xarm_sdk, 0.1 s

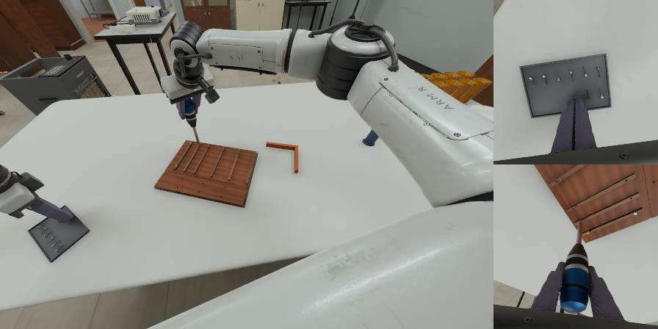R 686 -8 170, 49 18 -85, -34 94 0, 37. L 505 411 25, 0 0 -100, 79 61 0, 1. Base. Head -20 50. Camera 143 -26 492, 60 -22 -77, -34 -94 0
right.set_servo_cartesian([686.0, -7.9, 170.5, -179.9, 31.7, -159.9])
right.set_gripper_position(248)
left.set_servo_cartesian([504.9, 411.2, 24.6, -179.9, 0.0, 127.8])
left.set_gripper_position(7)
base.move(0.0, 0.0, 0.0)
head.move(-19.9, 50.1)

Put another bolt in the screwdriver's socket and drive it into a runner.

right.set_servo_cartesian([685.6, -7.9, 171.8, -179.9, 31.7, -159.9])
right.set_gripper_position(182)
left.set_servo_cartesian([504.8, 411.3, 26.4, -179.9, 0.0, 127.9])
left.set_gripper_position(0)
base.move(0.0, 0.1, 0.0)
